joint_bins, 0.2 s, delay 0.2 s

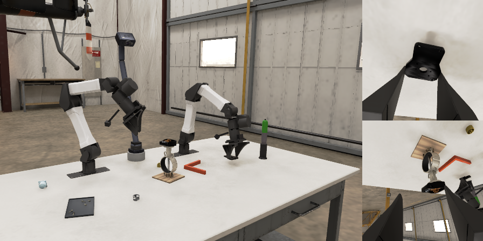R joints 29 -25 106 60 77 -16, 272 -150 226, 42 50 -76, -76 65 0, 75. L joints -15 9 111 45 85 -20, 376 386 47, 27 -2 -96, 9 100 0, 58. Camera 1438 -815 511, -77 61 -17, 62 79 2

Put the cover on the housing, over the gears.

128 128 128 128 128 128 255 142 125 129 134 136 163 162
